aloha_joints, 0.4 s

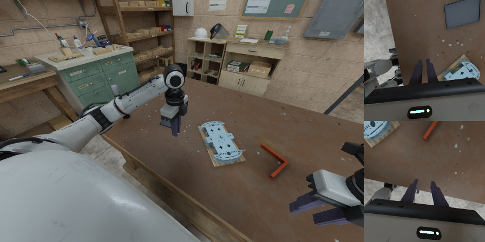R joints 104 51 -107 120 -86 80 62, 386 -205 143, 0 0 -100, 9 -100 0, 44. L joints 51 45 -40 108 69 -116 141, 438 270 143, 0 0 -100, 100 9 0, 14. Torso joints 344. Base. Head 33 43. Camera 140 45 559, 61 40 -68, 54 -84 0
[0.890, 0.792, -0.693, 1.887, 1.205, -2.024, 2.465, 0.11, 1.809, 0.890, -1.874, 2.100, -1.499, 1.397, 1.090, 0.34, 0.344, 0.000, 0.000, 0.000, 0.576, 0.750]

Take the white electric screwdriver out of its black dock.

[0.924, 0.845, -0.726, 1.887, 1.231, -2.000, 2.422, 0.42, 1.809, 0.890, -1.875, 2.100, -1.500, 1.397, 1.090, 0.34, 0.345, 0.000, 0.000, 0.000, 0.575, 0.750]
